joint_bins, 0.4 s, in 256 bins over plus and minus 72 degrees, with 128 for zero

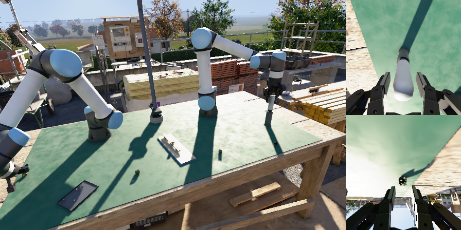R joints -51 28 105 104 126 133, 355 -796 56, -71 -6 -70, 9 -100 0, 31. L joints -55 -6 118 113 90 -65, 411 687 194, 1 1 -100, -17 -98 -1, 51. Camera 1313 -317 676, -85 29 -43, 35 94 -5

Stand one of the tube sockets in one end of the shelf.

125 129 134 137 129 125 93 128 126 124 122 128 128 151
